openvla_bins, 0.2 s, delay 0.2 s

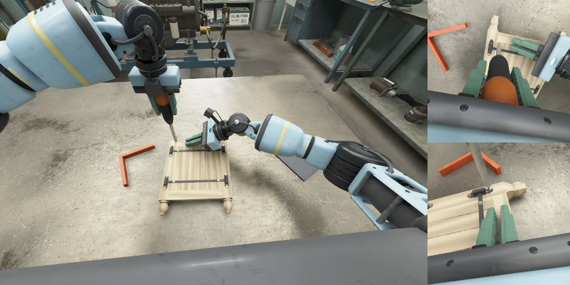R -95 0 590, -88 28 37, 0 -79 62, 8. L -141 -96 455, 0 62 79, 100 -1 1, 37. Base. Head -5 52. Camera 1269, 0 -62 -79

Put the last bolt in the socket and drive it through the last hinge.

128 128 128 128 128 128 21 127 129 128 128 128 128 0 128 128 128 128 128
